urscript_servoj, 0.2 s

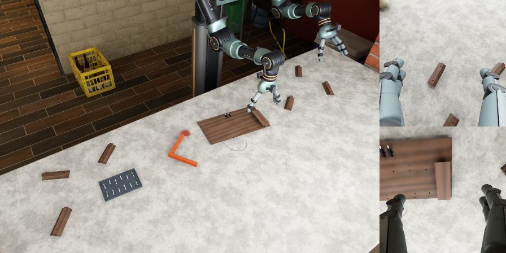R joints 32 -7 72 -6 -104 -78, 580 -179 99, 1 0 -100, 17 99 0, 126, tips 0 -75 146, 12 74 147, -12 74 147. L joints -1 25 119 25 -71 93, 549 289 192, 69 -12 -72, -17 -98 1, 126, tips 0 75 145, 12 -74 147, -12 -74 147. Torso joints 752. Base. Camera 1258 -1000 964, -60 38 -70, 53 85 0
servoj([0.5522, -0.1300, 1.2649, -0.1120, -1.8064, -1.3629]) # right
rq_move(0) # right
set_thumb([0.000, -0.075, 0.146]) # right
set_index([0.012, 0.074, 0.147]) # right
set_middle([-0.012, 0.074, 0.147]) # right
servoj([-0.0206, 0.4298, 2.0851, 0.4404, -1.2397, 1.6254]) # left
rq_move(0) # left
set_thumb([0.000, 0.075, 0.145]) # left
set_index([0.012, -0.074, 0.147]) # left
set_middle([-0.012, -0.074, 0.147]) # left
set_torso([0.752])
set_base([0.000, 0.000, 0.0000])

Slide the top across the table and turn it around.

servoj([0.5684, -0.1322, 1.2635, -0.1147, -1.8315, -1.3624]) # right
servoj([-0.0231, 0.4429, 2.1074, 0.4426, -1.2454, 1.6426]) # left
set_torso([0.724])
set_base([0.000, 0.000, -0.0001])
